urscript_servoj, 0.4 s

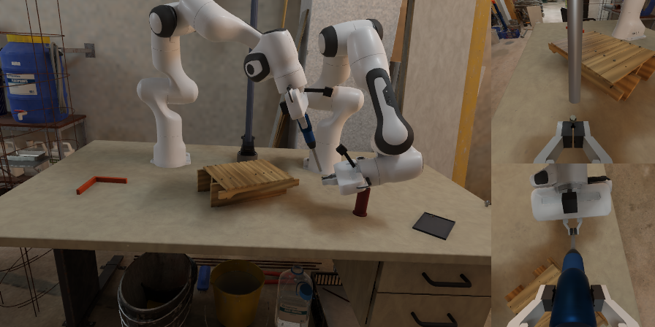R joints 10 20 41 108 1 36 -29, 504 159 315, 7 40 -91, 97 -25 -3, 36. L joints 18 30 -26 127 74 91 22, 521 245 131, -16 -94 -31, -99 17 0, 2. Camera 1473 -35 515, -94 2 -33, 0 100 5
servoj([0.1698, 0.3419, 0.7149, 1.8854, 0.0107, 0.6369, -0.5056]) # right
rq_move(139) # right
servoj([0.3058, 0.5158, -0.4605, 2.2132, 1.2931, 1.5913, 0.3813]) # left
rq_move(250) # left

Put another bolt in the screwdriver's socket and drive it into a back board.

servoj([0.1710, 0.3480, 0.7122, 1.8888, 0.0091, 0.6281, -0.5081]) # right
rq_move(169) # right
rq_move(255) # left
